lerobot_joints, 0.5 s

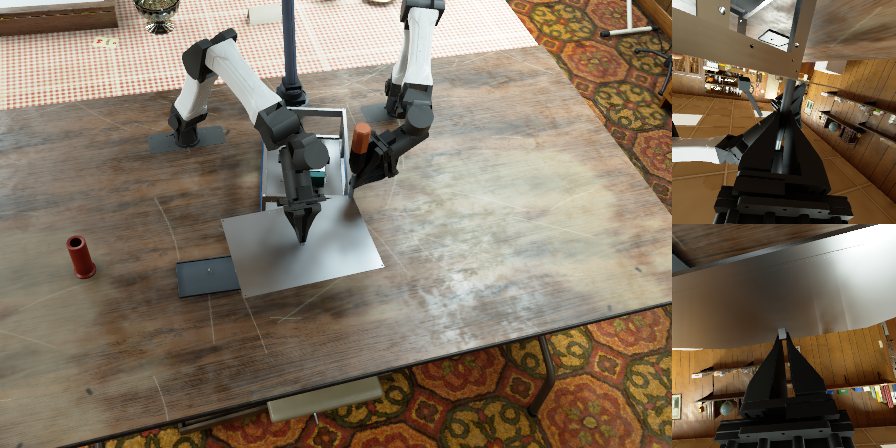R joints 25 24 82 30 108 16, 546 -120 897, 73 0 -68, -2 100 -2, 7. L joints 20 7 116 -9 41 -18, 443 32 925, 30 -92 -27, 95 32 -1, 11. Camera 1401 -410 2071, -58 25 -78, 29 95 9
{"right_j1.pos": 24.9, "right_j2.pos": 23.8, "right_j3.pos": 82.0, "right_j4.pos": 29.7, "right_j5.pos": 107.9, "right_j6.pos": 15.6, "right_grip.pos": 10, "left_j1.pos": 20.1, "left_j2.pos": 7.0, "left_j3.pos": 116.2, "left_j4.pos": -9.2, "left_j5.pos": 40.8, "left_j6.pos": -17.9, "left_grip.pos": 15}

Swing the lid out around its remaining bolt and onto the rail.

{"right_j1.pos": 24.2, "right_j2.pos": 26.8, "right_j3.pos": 77.9, "right_j4.pos": 29.4, "right_j5.pos": 103.2, "right_j6.pos": 10.8, "right_grip.pos": 0, "left_j1.pos": 20.1, "left_j2.pos": 7.0, "left_j3.pos": 116.2, "left_j4.pos": -9.2, "left_j5.pos": 40.8, "left_j6.pos": -17.9, "left_grip.pos": 12}
